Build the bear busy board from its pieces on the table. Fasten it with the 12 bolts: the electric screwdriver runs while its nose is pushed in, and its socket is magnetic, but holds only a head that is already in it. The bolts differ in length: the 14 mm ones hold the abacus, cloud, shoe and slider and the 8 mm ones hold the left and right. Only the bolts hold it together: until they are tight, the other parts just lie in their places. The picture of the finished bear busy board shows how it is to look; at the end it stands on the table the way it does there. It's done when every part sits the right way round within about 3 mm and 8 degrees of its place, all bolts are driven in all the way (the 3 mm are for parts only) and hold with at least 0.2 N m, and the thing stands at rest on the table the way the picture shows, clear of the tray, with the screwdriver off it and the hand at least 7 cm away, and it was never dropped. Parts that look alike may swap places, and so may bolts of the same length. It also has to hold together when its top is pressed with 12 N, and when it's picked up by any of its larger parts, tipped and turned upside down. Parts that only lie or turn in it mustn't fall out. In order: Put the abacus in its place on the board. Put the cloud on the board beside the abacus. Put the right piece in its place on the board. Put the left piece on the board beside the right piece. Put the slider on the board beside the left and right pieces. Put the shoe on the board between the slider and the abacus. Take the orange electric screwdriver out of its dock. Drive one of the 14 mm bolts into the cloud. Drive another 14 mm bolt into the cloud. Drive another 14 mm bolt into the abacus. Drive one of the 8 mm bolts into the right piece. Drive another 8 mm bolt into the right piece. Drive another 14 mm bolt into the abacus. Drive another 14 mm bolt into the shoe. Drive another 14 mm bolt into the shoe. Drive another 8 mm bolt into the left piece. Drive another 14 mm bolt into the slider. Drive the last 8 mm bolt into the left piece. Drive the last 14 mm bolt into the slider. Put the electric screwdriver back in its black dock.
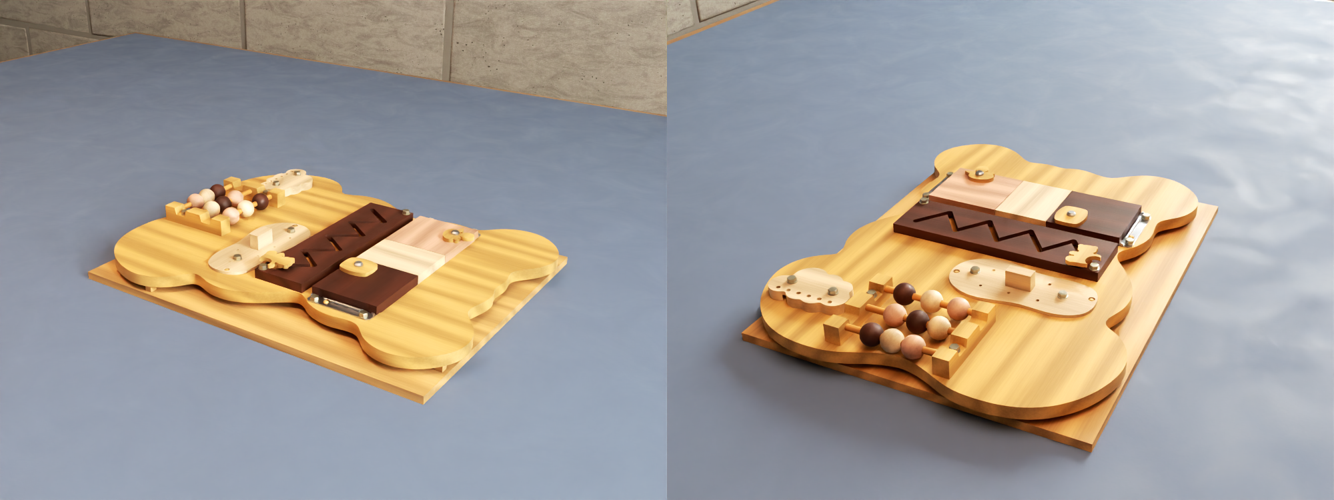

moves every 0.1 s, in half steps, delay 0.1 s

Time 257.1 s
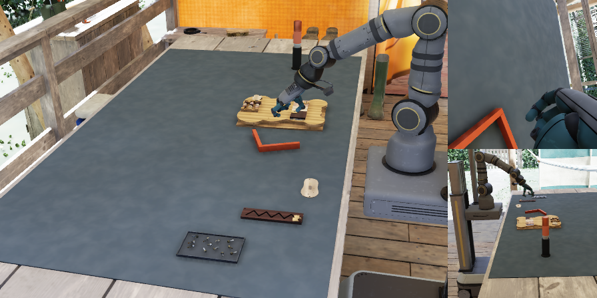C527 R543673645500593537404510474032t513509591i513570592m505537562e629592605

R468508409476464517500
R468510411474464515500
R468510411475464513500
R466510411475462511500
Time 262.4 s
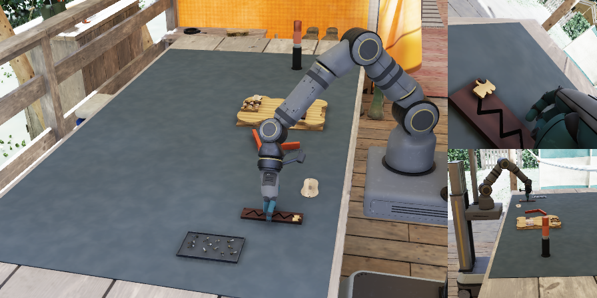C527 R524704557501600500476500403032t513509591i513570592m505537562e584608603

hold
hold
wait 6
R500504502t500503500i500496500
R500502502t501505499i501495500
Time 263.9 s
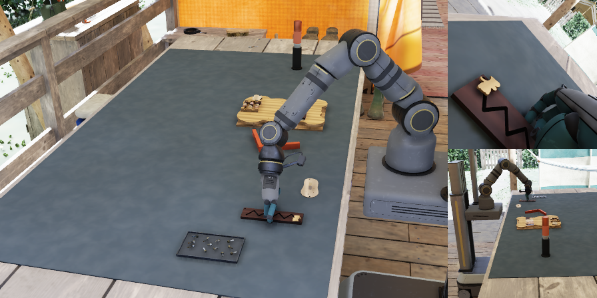C527 R524706557501600500476500403025t513513590i514565592m505537562e583609603

Rt501504499i501495498m500500497
Rt501505499
Rt501506499i501495499m500500497
Rm500500497
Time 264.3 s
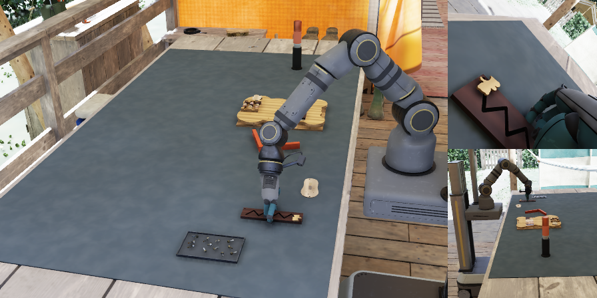C527 R524706557501600500476500403024t513514590i514564591m505537560e583609603

Rt500505499
Rm500500497
hold
Rm500500498
Rm500500498
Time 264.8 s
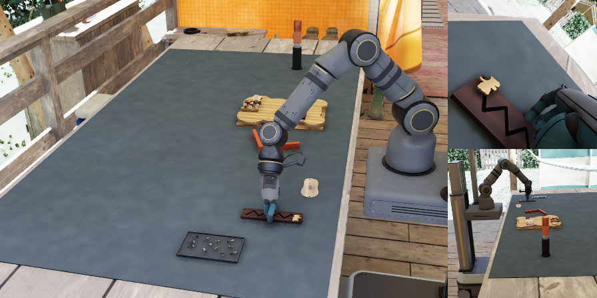C527 R524706557501600500476500403024t513514590i514564591m505537555e583609603

Rm500500498
Rm500501498
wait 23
R502496502
R500494502
R500490500
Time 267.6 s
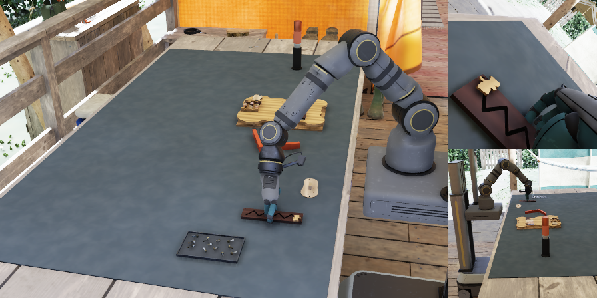C527 R524706557501600500476500403024t513514590i514564591m505538553e583609603

R500486500
R502476502
R501468506500502500500
R503460513500504502500
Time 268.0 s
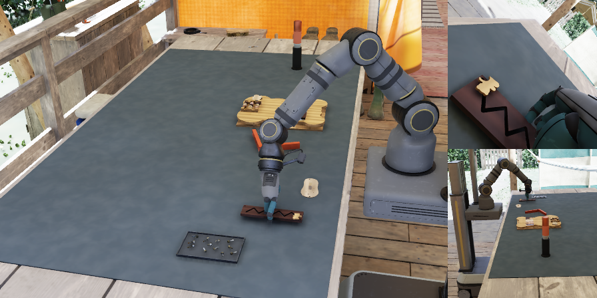C527 R524703557501600500476500403024t513514590i514564591m505538553e585608603

R506458522500506502500
R510458541501510504500
R514460560503516505500
R519464582505522507500
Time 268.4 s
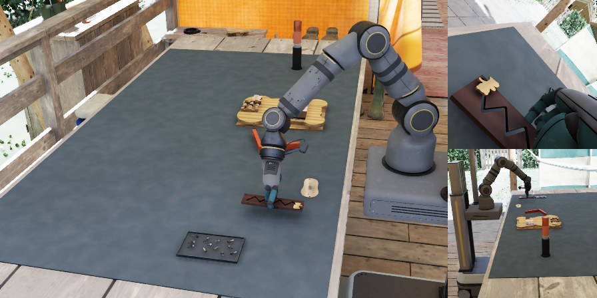C527 R525696560499600500472500404024t513514590i514564591m505538553e590603604

R523468595505526507500
R524474605505530505500i500495499
R524478609507532504500
R525482612508532502500
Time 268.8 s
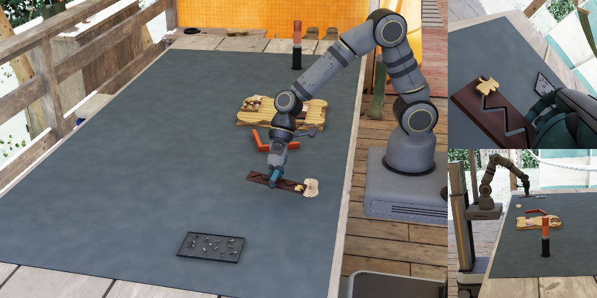C527 R528690576495600503458500409024t513514590i514564591m505538553e602597608

R523484611510532500500
R523486611511534496500
R519488612513534495500
R517490612514534493500
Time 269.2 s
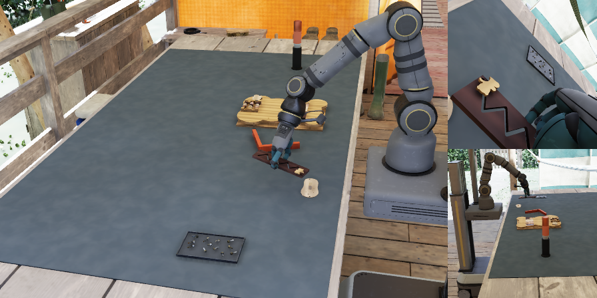C527 R533687597495599509440505420024t513514590i513564591m505538553e612594610

R515492614514534491500
R515492614515534487500
R512492615517534487500
R510492615517534485500
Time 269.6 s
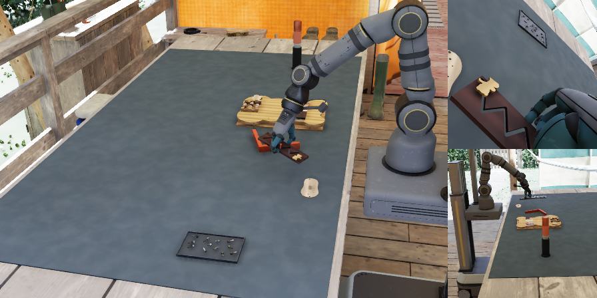C527 R537685617504598518425514436024t513514590i513564591m505538553e616593611

R508496614517532487500
R508496614515532487500
R508498614515532489500
R508500614514530491500
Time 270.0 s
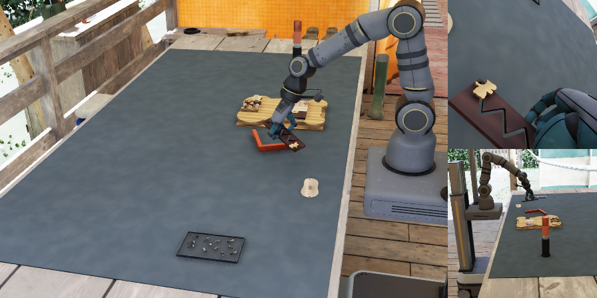C527 R539684638516595525415527454024t513514590i513564591m505538553e614594613

R508502614511528494500
R508504616509528498500
R508504616506526501500
R508506616503526505500e463516529
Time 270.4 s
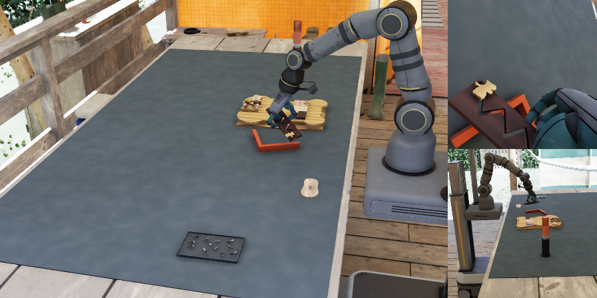C527 R541684659526593528410533473024t513514590i513564591m505538553e609595617

R508506616500524510500
R508508616495522513500
R507508618492522517500
R507510618490522518500
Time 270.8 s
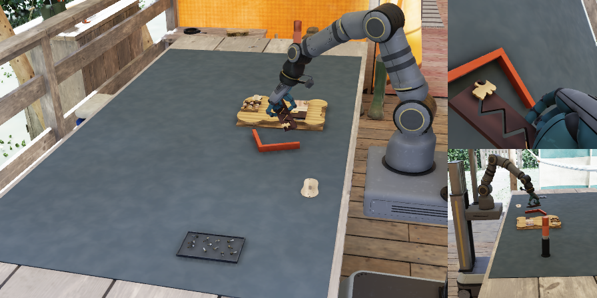C527 R543686680525594523405529487024t513514590i513564591m505538553e602599624

R508514616487520522500t501506498i501494499
R506516614485518523500
R507520610482518525500
R505522599483516523500t500505499
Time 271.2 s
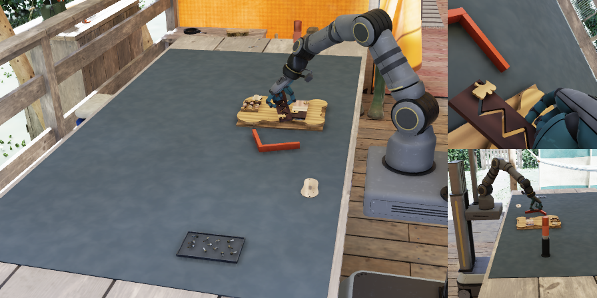C527 R544688701516598513401516498024t514515590i514564591m505538553e598606637

R504526585484514519500
R503530562488510516500
R501532541492506510500
R501528523496504507500
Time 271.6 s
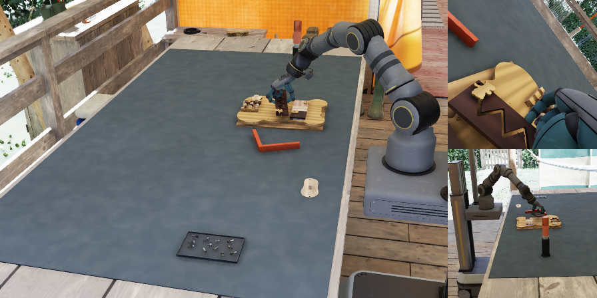C527 R544693716504600501400504506024t514514591i514564591m505538553e598617651

R499522512t500506498
R499516504500502502500
hold
R500504500
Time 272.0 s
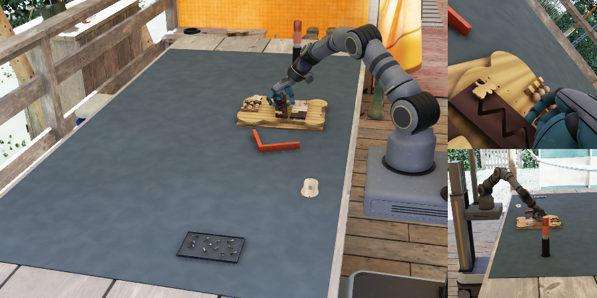C527 R545698720501600499400501508024t514515591i514564591m505538553e598621654

hold
R500500500
hold
hold
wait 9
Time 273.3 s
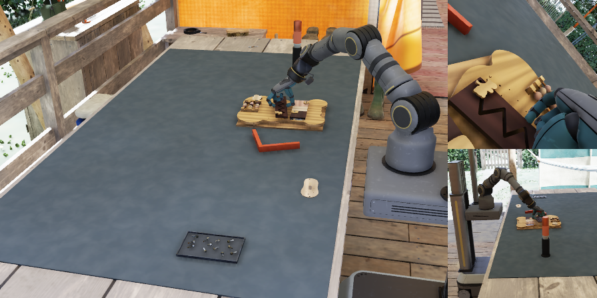C527 R545698720501600499400501508024t514515591i514564591m505538553e598621654

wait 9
R498504500
R498510500
R498510500
R500508500500502500500t499506498
R500506500
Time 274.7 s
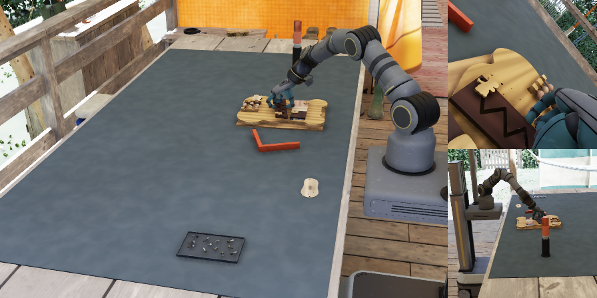C527 R544700720501600499400501508024t514515591i514564591m505538553e598621655

R500506500
hold
hold
Rt500505499
